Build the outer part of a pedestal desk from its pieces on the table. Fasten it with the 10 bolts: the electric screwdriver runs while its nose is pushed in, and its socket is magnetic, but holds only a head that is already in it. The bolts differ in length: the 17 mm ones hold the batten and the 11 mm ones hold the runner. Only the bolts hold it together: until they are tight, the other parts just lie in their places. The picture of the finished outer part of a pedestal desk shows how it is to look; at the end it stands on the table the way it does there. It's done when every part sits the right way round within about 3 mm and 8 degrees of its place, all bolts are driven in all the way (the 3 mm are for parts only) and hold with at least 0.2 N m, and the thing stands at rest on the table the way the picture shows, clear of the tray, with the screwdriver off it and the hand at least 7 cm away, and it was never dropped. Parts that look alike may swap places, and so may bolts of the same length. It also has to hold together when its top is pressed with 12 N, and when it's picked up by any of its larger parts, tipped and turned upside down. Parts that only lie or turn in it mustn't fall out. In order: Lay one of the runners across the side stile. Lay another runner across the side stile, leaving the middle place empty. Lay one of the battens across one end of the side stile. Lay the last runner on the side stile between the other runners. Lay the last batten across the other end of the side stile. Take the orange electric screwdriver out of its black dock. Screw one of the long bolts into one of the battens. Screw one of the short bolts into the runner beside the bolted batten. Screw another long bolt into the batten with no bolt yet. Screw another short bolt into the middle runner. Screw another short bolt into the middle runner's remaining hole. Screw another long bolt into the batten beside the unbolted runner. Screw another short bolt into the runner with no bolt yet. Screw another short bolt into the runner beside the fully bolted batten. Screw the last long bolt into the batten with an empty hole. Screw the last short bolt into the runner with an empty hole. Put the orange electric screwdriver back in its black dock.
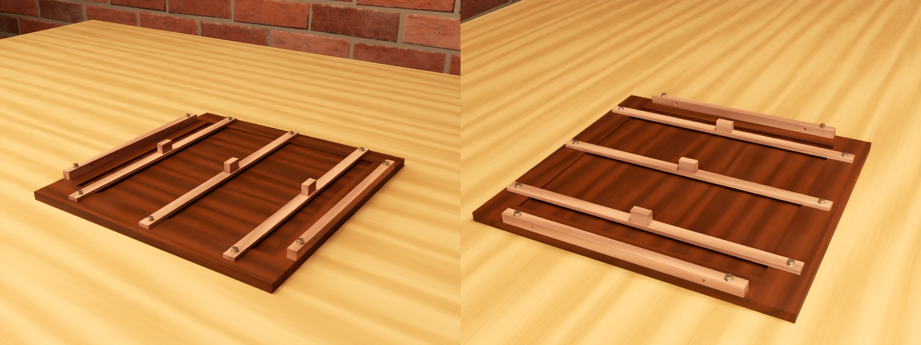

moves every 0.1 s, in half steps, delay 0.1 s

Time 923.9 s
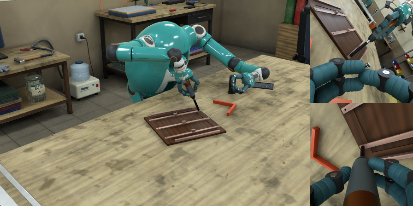C524 R540667661540588525409541503021t500480645i512517645m488519645e447617667 L600673690415515449458422547000t500505629i512496630m488496630e625674790

R506456505500496493500t500515494
R524438515493494500500i500489496
R547432524487488501500
R564434531484482501500
R570432533482480501500e583502471
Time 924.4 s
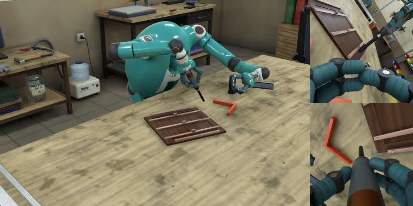C524 R547654665542588524411544493021t500481644i512518646m488520646e449615667 L600672690415515449458422547000t500505629i512495630m488496630e625674790

R572434537482482501500
R574436541483482500500
R575440542483480500500
R575440542482480501500
R574444544483482503500
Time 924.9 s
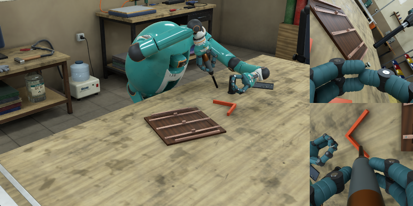C524 R567637675537592516413540470021t500481644i512518646m488520646e474614661 L600673690415514449458422547000t500505629i512496630m488496630e625673790

R574450544483482503500e599464517
R571462542484482501500
R563480539487486501500
R548496530492490501500
R524512515
